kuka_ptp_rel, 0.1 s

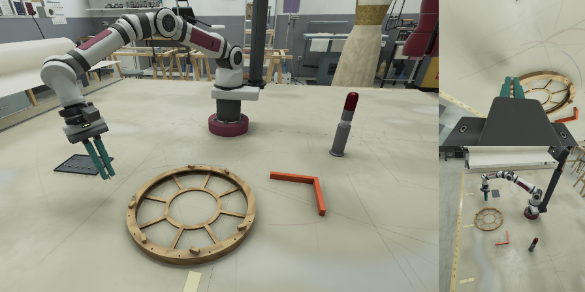R joints 32 62 53 -7 83 63, 485 -228 84, 10 25 -96, -82 57 7, 6. Camera 882 136 418, -85 -17 -49, -19 98 -1

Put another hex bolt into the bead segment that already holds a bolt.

PTP_REL {A1 -3.15, A2 2.23, A3 -4.28, A4 -3.06, A5 2.14, A6 -1.18}
GRIP(0.0)
